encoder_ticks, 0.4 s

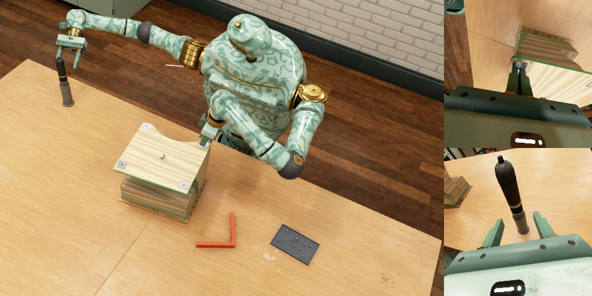R joints 140 120 -98 64 -86 102 -106, 319 -719 160, 83 30 -47, 34 -94 1, 62. L joints 101 13 -60 110 -137 130 147, 439 -23 216, 4 -27 -96, 99 14 1, 3. Torso joints 174. Camera 1436 442 1442, -61 -24 -75, -45 89 8
3646,3414,928,2771,1070,3205,841,62,3200,2194,1365,3303,494,3529,3718,3,174

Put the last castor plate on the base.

3646,3414,928,2771,1070,3205,841,62,3197,2194,1364,3306,493,3527,3720,0,174
